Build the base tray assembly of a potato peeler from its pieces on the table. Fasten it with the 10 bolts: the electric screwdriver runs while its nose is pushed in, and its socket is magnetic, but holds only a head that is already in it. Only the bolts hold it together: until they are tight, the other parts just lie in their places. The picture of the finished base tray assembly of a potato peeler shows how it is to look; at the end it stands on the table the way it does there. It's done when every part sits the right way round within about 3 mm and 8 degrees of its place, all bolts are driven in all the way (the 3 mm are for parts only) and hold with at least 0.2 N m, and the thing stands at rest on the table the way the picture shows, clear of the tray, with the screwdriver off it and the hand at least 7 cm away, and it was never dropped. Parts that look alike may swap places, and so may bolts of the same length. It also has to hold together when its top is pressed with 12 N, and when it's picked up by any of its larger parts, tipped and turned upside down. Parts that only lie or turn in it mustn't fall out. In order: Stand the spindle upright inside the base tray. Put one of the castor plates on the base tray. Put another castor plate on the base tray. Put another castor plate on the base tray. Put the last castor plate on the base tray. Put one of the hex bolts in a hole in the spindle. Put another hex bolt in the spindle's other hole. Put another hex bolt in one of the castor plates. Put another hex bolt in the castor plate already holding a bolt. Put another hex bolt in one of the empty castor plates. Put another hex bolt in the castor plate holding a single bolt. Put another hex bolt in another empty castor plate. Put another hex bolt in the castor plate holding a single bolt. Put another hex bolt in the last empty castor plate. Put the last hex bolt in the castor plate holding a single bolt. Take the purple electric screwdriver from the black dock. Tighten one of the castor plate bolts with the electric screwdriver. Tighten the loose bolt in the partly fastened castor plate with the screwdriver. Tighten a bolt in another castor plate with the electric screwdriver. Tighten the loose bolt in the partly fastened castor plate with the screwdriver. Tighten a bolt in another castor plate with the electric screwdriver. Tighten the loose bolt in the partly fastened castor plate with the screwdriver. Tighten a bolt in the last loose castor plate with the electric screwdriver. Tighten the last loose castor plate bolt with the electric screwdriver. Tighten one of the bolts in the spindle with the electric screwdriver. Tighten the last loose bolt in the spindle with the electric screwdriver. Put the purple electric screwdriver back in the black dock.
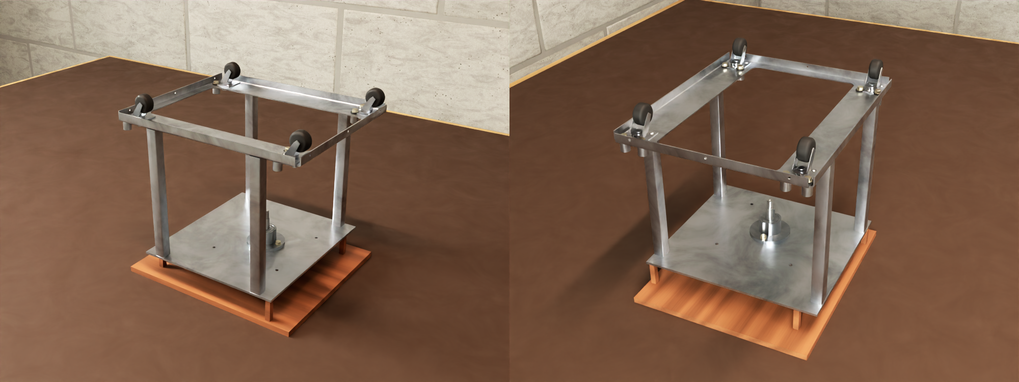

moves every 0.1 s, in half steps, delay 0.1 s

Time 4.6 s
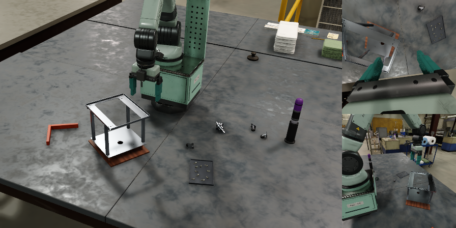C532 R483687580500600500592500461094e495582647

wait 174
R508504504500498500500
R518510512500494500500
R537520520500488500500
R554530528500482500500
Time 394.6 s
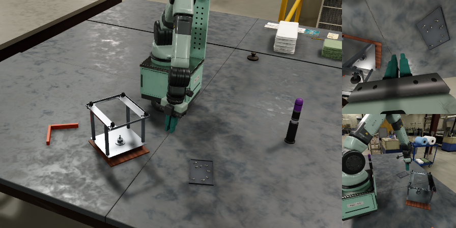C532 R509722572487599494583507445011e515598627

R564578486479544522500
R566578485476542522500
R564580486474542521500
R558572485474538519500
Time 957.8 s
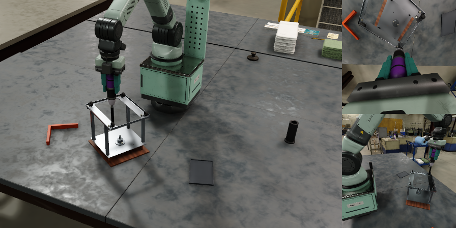C532 R453675567500600500598500481033e480590640

hold
hold
hold
hold
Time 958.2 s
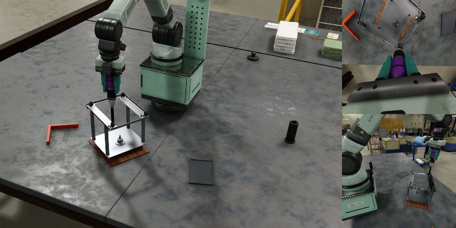C532 R453675567500600500598500481033e480590640

hold
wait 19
R500502500
R500508500
R502512499
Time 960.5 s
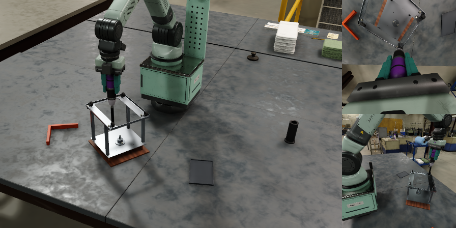C532 R453675567500600500598500481033e480590640

hold
hold
hold
R498508501
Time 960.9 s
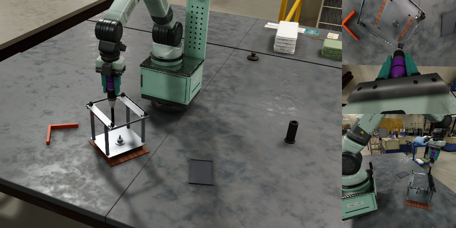C532 R453676567500600500598500481033e480590639

R500508500
R500508500
hold
hold
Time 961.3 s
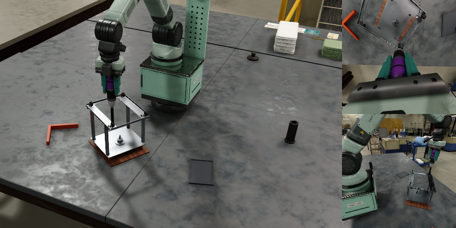C532 R452676567500600500598500481033e480590639

hold
hold
hold
hold
